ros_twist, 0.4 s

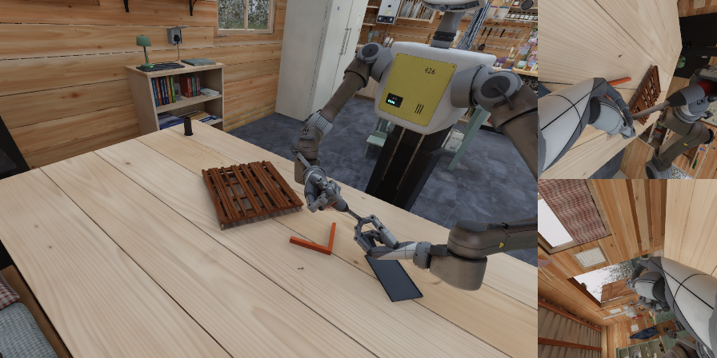R 721 229 320, -4 71 70, 79 45 -41, 0, tips 25 84 119, 26 83 97, 6 36 63, -12 33 60. L 581 235 145, -14 -97 22, -54 26 80, 0, tips 19 -45 123, 21 -56 123, 7 -48 68, -11 -47 60. Base. Camera 1104 475 605, -50 -65 -57, -83 55 9

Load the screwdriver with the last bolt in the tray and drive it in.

right_twist: {linear: {x: -0.001, y: 0.001, z: 0.000}, angular: {x: 0.00, y: 0.00, z: 0.00}}
right_gripper: {position: 0.000}
right_thumb: {thumb_x: 0.000, thumb_y: 0.000, thumb_z: 0.000}
right_index: {index_x: 0.000, index_y: 0.000, index_z: 0.000}
right_middle: {middle_x: 0.000, middle_y: 0.000, middle_z: 0.000}
right_ring: {ring_x: 0.000, ring_y: 0.000, ring_z: 0.000}
left_twist: {linear: {x: -0.007, y: 0.001, z: -0.004}, angular: {x: 0.00, y: 0.00, z: 0.00}}
left_gripper: {position: 0.000}
left_thumb: {thumb_x: 0.000, thumb_y: 0.005, thumb_z: 0.002}
left_index: {index_x: -0.002, index_y: -0.011, index_z: 0.007}
left_middle: {middle_x: 0.000, middle_y: 0.000, middle_z: 0.003}
left_ring: {ring_x: 0.000, ring_y: 0.003, ring_z: 0.007}
cmd_vel: {linear: {x: 0.000, y: 0.000}, angular: {z: 0.000}}
